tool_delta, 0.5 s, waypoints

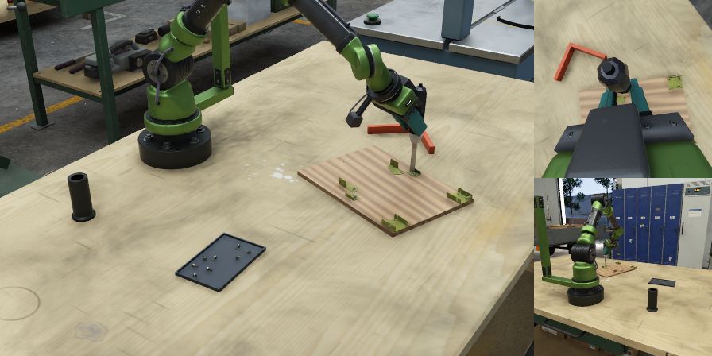R 293 618 1344, 53 77 36, 56 0 -83, 28. Camera 1503, -1 48 88, 100 2 0

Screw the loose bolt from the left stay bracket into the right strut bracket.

R500500500500500500472
